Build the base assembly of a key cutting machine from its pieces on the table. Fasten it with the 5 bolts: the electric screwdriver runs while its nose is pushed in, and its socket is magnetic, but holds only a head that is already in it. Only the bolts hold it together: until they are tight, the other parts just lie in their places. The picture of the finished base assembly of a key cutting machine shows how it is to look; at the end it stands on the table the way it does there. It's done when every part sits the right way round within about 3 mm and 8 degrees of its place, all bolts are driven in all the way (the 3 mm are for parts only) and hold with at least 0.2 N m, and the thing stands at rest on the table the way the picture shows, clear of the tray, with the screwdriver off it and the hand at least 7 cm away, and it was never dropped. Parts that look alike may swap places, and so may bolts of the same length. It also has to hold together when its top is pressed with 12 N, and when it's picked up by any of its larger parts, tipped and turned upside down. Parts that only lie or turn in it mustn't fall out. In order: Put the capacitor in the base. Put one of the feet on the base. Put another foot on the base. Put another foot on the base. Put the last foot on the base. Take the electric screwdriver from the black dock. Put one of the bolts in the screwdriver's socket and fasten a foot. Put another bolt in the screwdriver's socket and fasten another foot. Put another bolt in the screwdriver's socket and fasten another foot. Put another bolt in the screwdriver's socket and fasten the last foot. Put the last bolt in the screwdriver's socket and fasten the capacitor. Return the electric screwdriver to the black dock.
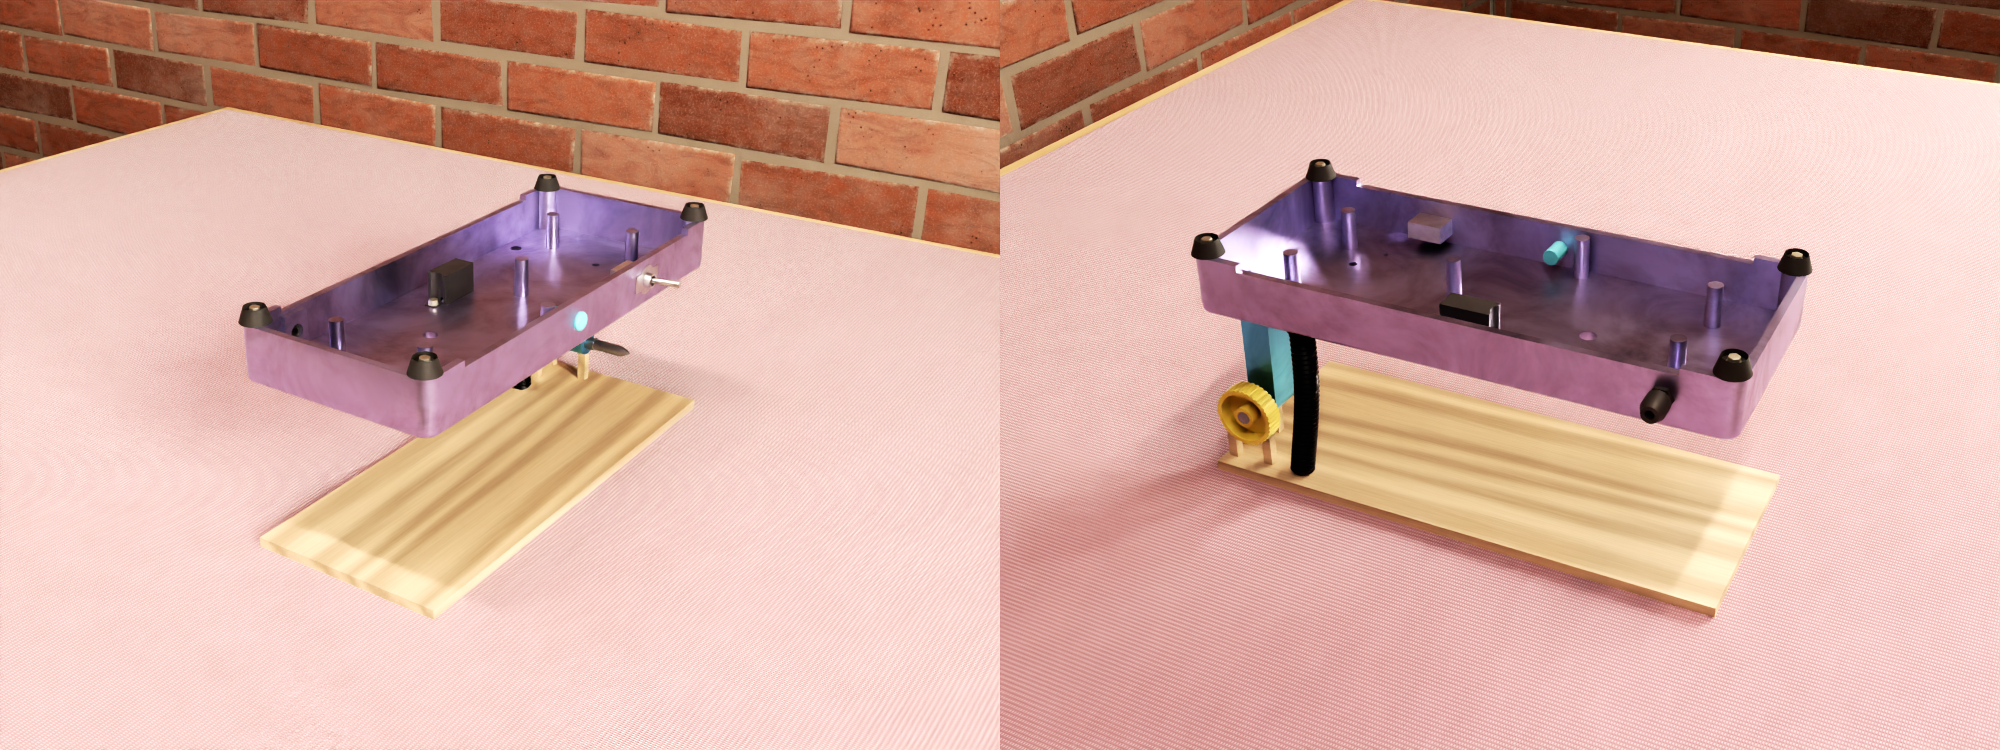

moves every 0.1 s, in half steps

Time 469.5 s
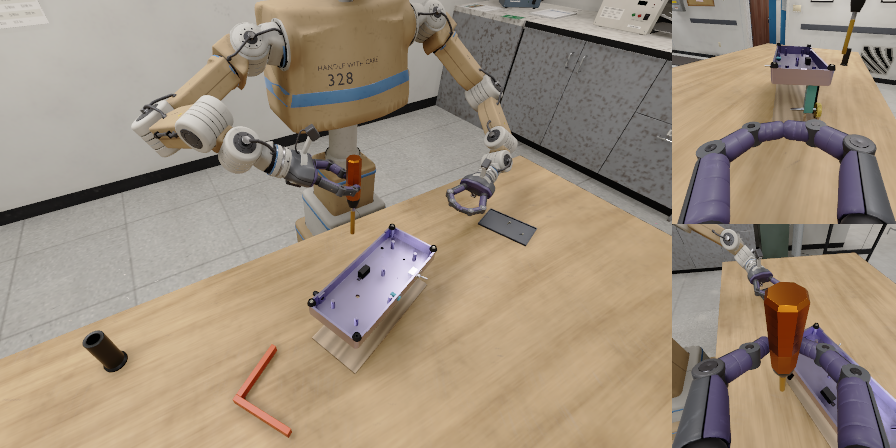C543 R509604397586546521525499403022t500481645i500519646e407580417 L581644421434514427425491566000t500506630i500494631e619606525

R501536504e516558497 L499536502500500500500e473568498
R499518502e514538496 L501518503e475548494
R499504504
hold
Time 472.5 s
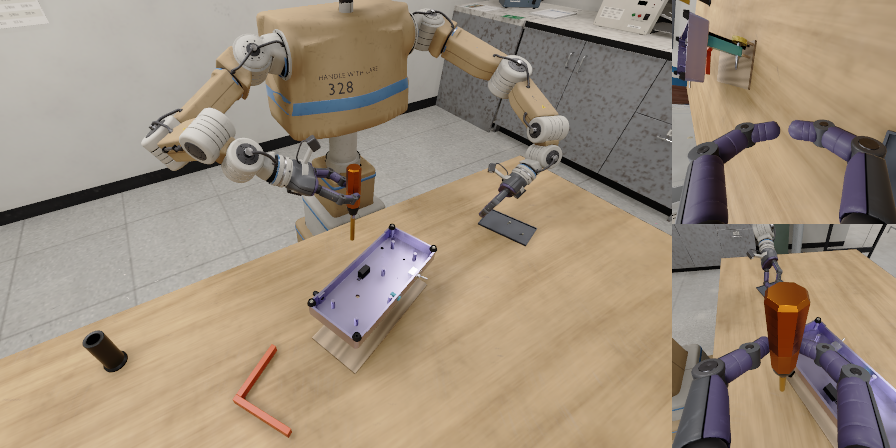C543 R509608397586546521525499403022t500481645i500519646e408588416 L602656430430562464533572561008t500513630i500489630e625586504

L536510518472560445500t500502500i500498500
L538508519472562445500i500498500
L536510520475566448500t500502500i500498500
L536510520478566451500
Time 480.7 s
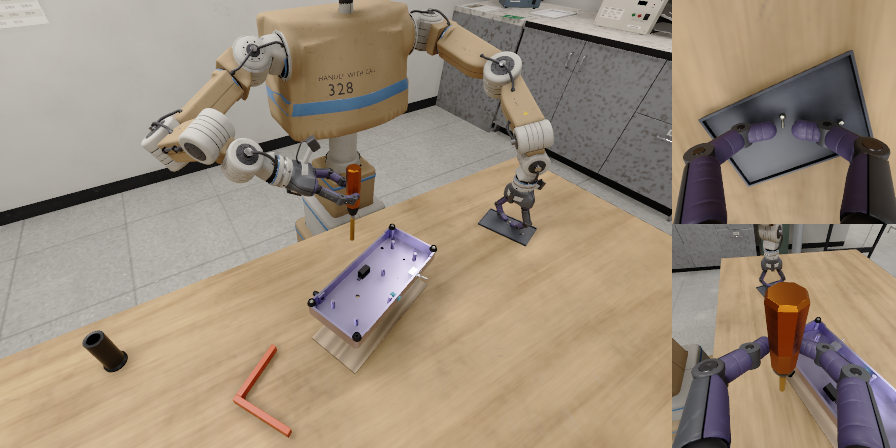C543 R509608397586546521525499403022t500481645i500519646e408588416 L632675444508600502545498411013t500515630i500486631e611578486

L498502506
L500504506
hold
L499500504
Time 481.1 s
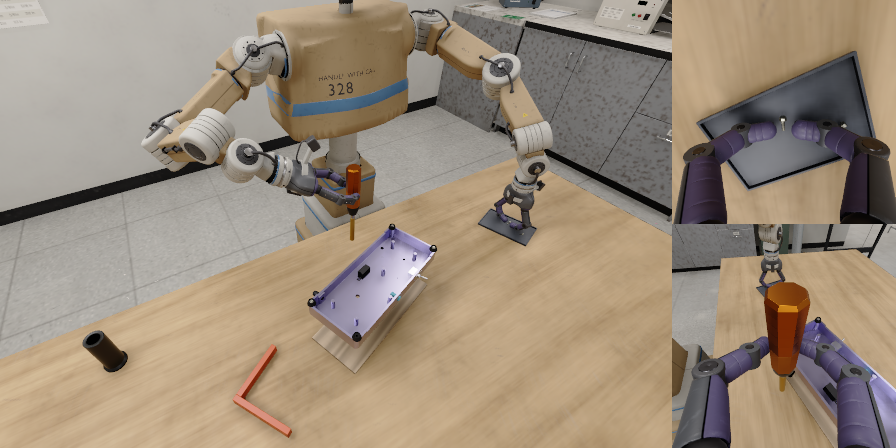C543 R509608397586546521525499403022t500481645i500519646e408588416 L632676444508600502545498411013t500515630i500486631e610579485

L499500504
hold
hold
L498500506
hold
Lt500500501i500500501
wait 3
Lt500498501i500502501
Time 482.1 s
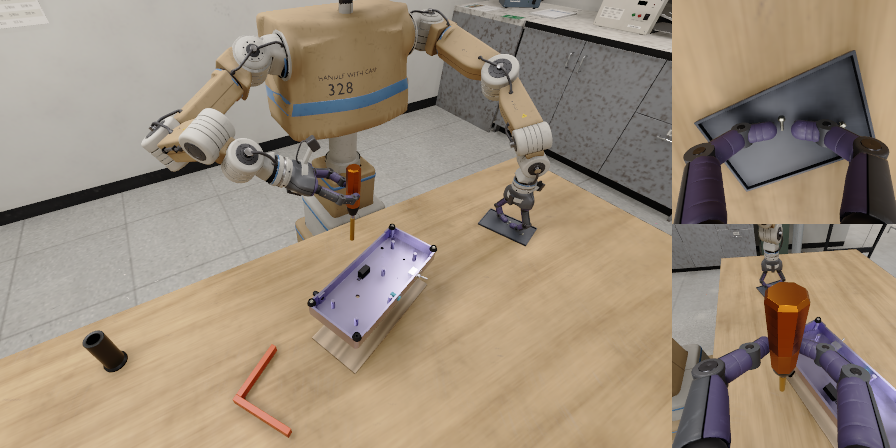C543 R509608397586546521525499403022t500481645i500519646e408588416 L632677443508600502545498411012t500515630i500486630e610580485

L498500508500502500500t500498499i500503499
L498498508t500497498i500506497
Lt500495497i500508496
Lt500496498i500506497
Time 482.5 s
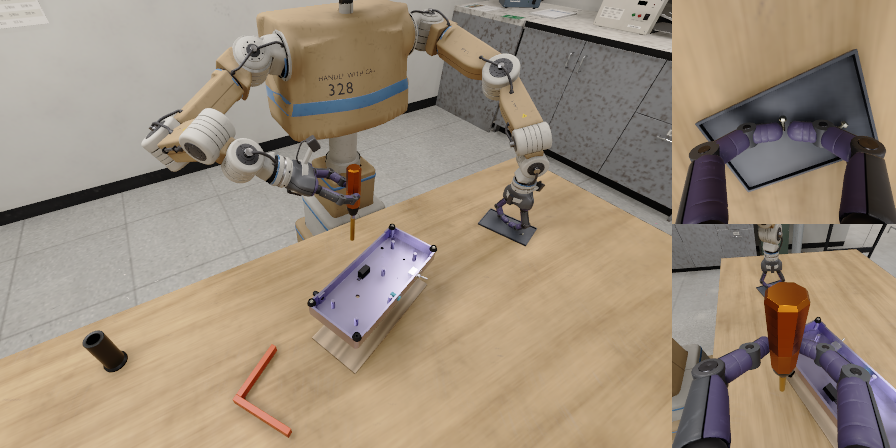C543 R509608397586546521525499403022t500481645i500519646e408588416 L632677444508600502544498410001t500510628i500492628e610580485

Lt500502502i500497503
L501498504
L499496504
Li500497501
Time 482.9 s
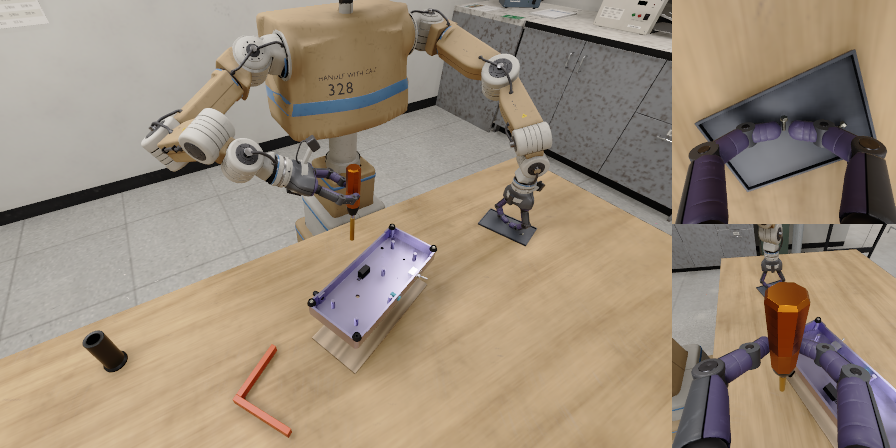C543 R509608397586546521525499403022t500481645i500519646e408588416 L632677443508600502544498410007t500513630i500489630e610580485

Li500497501
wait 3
Lt500498501i500501501
Lt500498500i500503499
Lt500496498i500506497
Lt500495497i500508495
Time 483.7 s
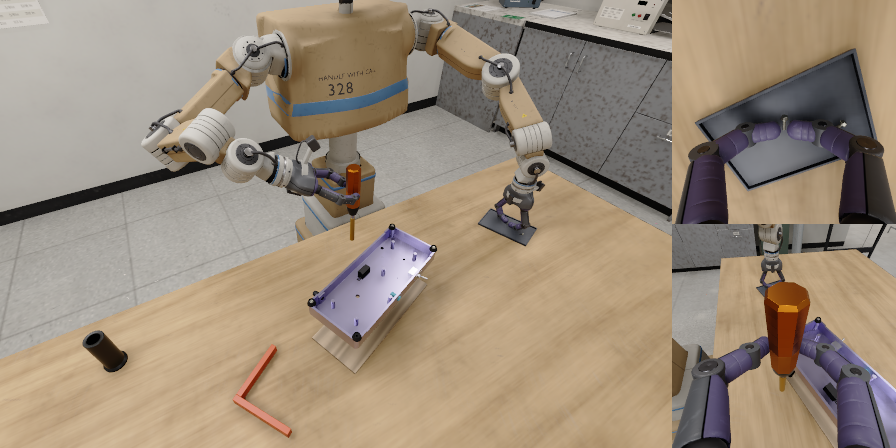C543 R509608397586546521525499403022t500481645i500519646e408588416 L632677444508600502544498410004t500511630i500490630e610580485

Lt500500501i500499501
L498498506t500502502
L498496506
hold
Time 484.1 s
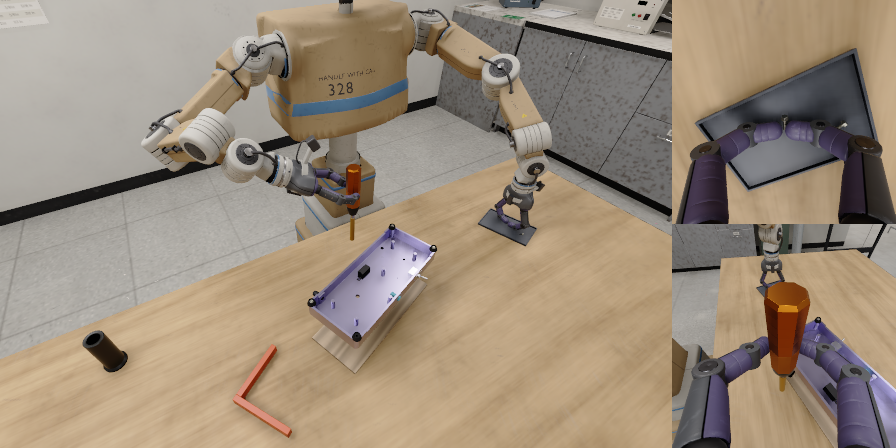C543 R509608397586546521525499403022t500481645i500519646e408588416 L632677444508600502544498410003t500510630i500490630e610580485

hold
L501498504
hold
Lt500501501
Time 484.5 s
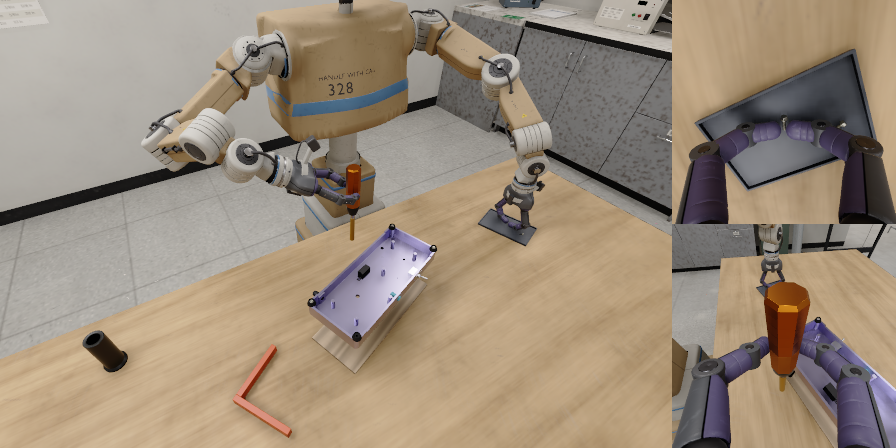C543 R509608397586546521525499403022t500481645i500519646e408588416 L632677443508600502544498410005t500511630i500490630e610580485

hold
hold
Lt500502501
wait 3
Lt500496501i500505501
Lt500496500i500505500
Lt500496500i500505500
Lt500500499i500501499
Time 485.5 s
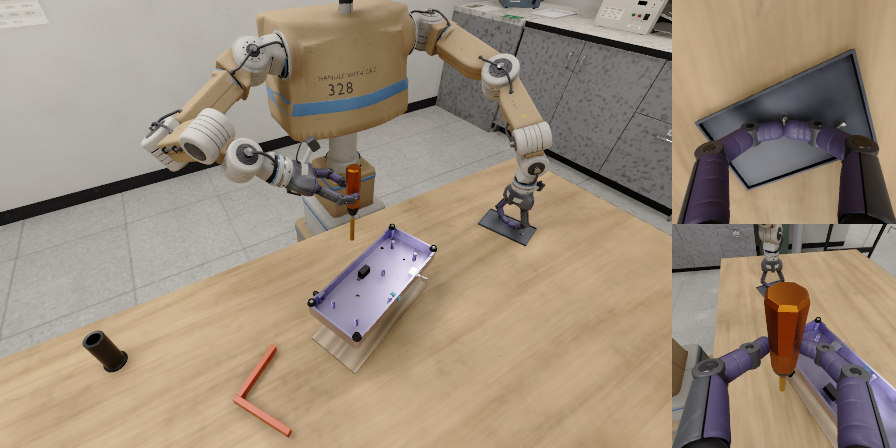C543 R509608397586546521525499403022t500481645i500519646e408588416 L632677443508600502544498410000t500508630i500493631e610580485

Lt500499499i500504498
Lt500498498i500505497
hold
Lt500497498
Li500506497
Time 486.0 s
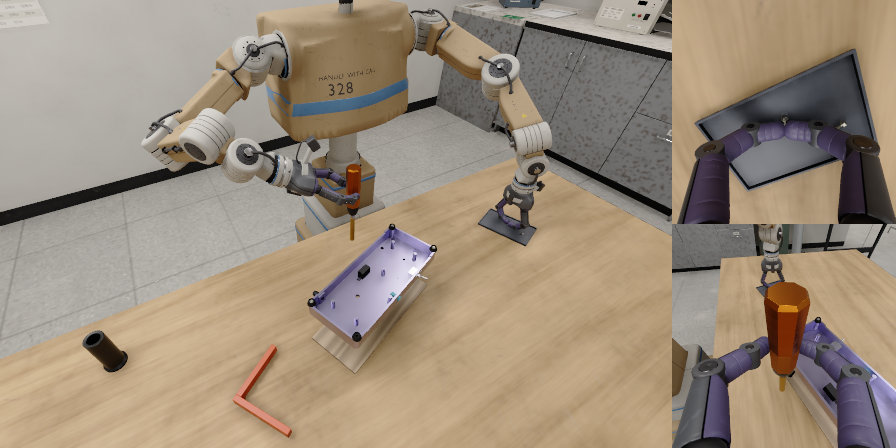C543 R509608397586546521525499403022t500481645i500519646e408588416 L632677443508600502544498410000t500508629i500494630e610580485

Lt500496498
Li500507496
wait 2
L498496506500498500500
L498494506
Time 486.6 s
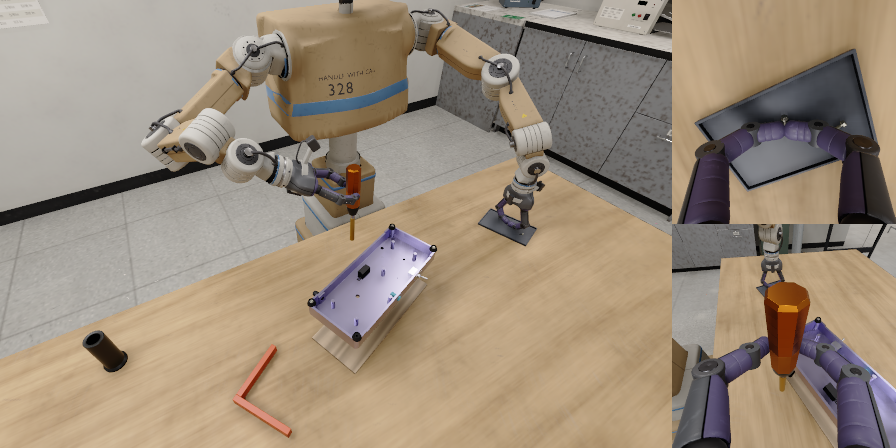C543 R509608397586546521525499403022t500481645i500519646e408588416 L632677444508600502544498410000t500508629i500494630e610580485

L498492506499498502500
L501490504
L501488504
L498486506
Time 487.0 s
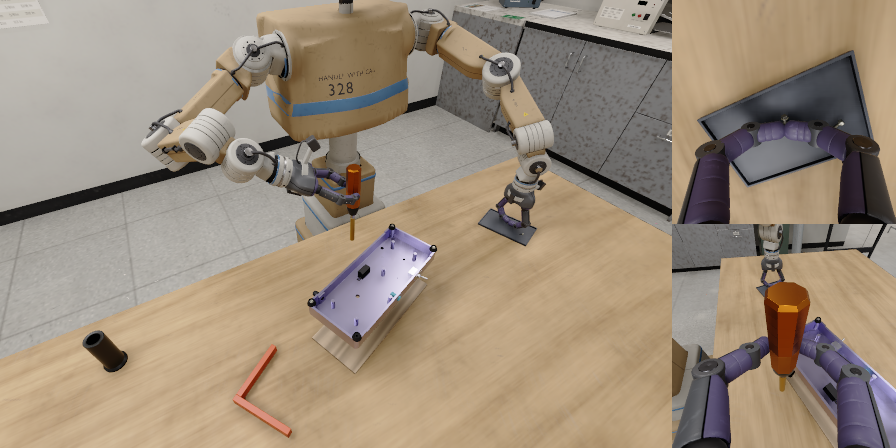C543 R509608397586546521525499403022t500481645i500519646e408588416 L632675443507600502545498411000t500508629i500494630e610579485

L498488506
hold
hold
hold
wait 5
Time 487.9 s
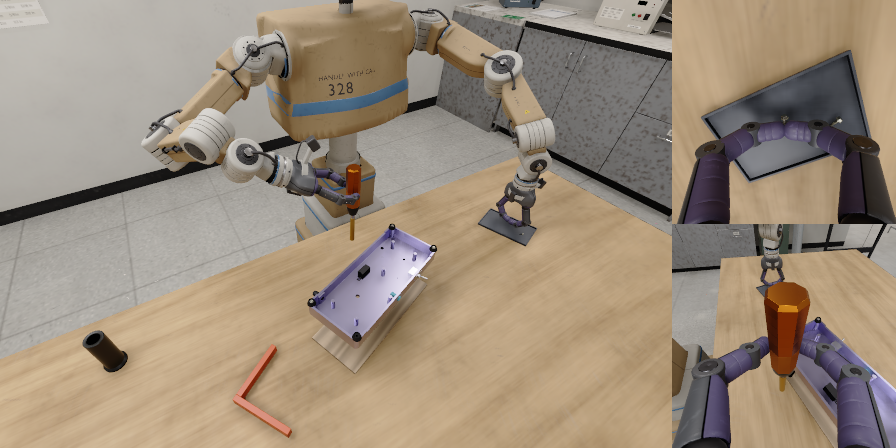C543 R509608397586546521525499403022t500481645i500519646e408588416 L632674443507600502545498411000t500508629i500494630e611578486

hold
hold
hold
hold
hold
hold
hold
hold
hold
hold
hold
hold
hold
hold
hold
Ri500460476
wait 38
R501494503
R511490499 L499492504
R523482495 L499488504498498499500
R542470486503502499500 L499488504498496499500
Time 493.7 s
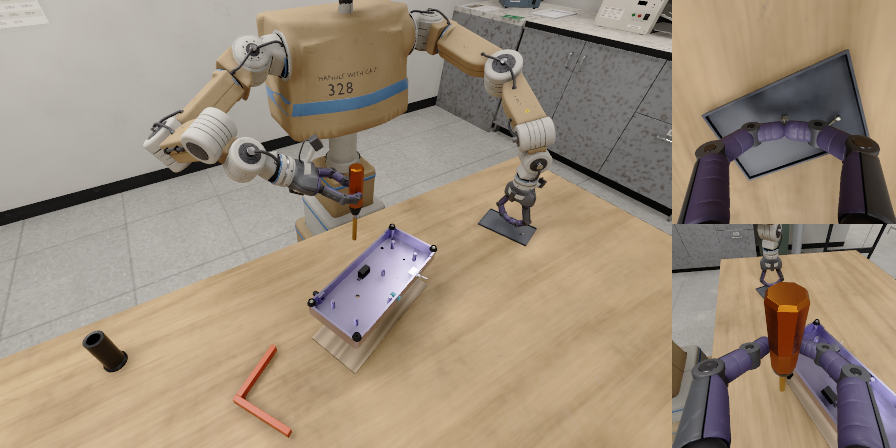C543 R511606396586546521525499403022t500481645i500519646e411588415 L632673443508600502545498411000t500508629i500494630e612577486

R559460479505502497500e560482463 L499488502498494499500
R571454475507504498500 L500488500496492501500
R577454477504504499500 L499488497494488500500
R587458486504504499500 L499488497492486499500
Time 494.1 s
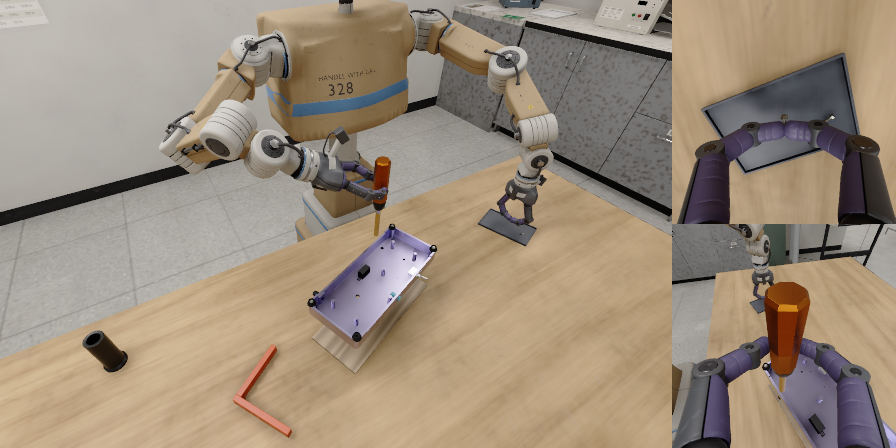C543 R525598390587544522523503403022t500481645i500519646e424584407 L632672442508600499551496414000t500508629i500494630e614575487

R593468499505504497500 L497488495492484499500
R596482514507504498500 L497488495491482501500
R597492525505504497500 L496490492491482501500
R601494533505504497500 L498490493489480501500
